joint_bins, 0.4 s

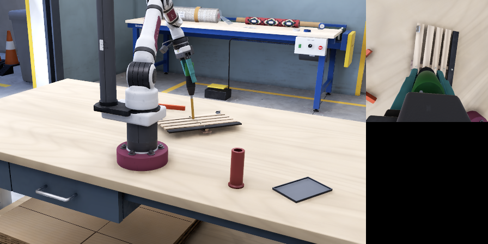R joints -15 38 80 -44 82 39, 454 38 179, 0 -35 -94, -63 -73 27, 37. Camera -1171 -719 600, 85 42 -32, 44 -90 2

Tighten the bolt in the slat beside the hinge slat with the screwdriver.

120 154 90 107 169 112 0
